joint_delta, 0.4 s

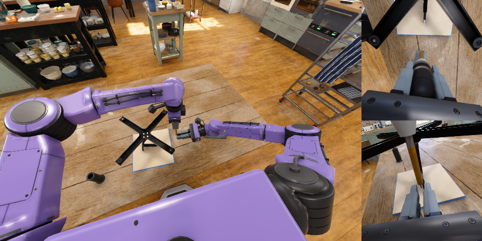R joints 46 63 93 104 -5 -36 70, 428 -92 126, 17 95 -28, 98 -18 0, 13. L joints 101 6 80 90 -49 -97 9, 431 -79 263, 0 -1 -100, 97 -22 0, 34. Torso joints 811. Base. Camera 119 -19 755, 54 -15 -83, -27 -96 0

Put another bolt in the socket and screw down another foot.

R501502500503500501501500 L514502511501521483507466 T499 B500500500
